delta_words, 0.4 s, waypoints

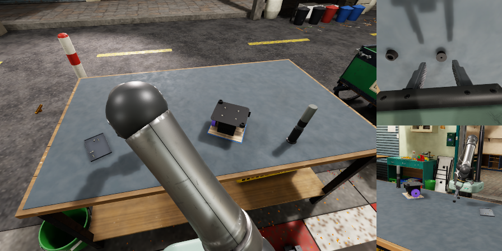R -154 635 511, 23 97 11, -43 -1 90, 50. Base. Camera 694, 0 71 70, 100 0 0

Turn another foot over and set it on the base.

R left 1 down 2 tipright 1 close 8
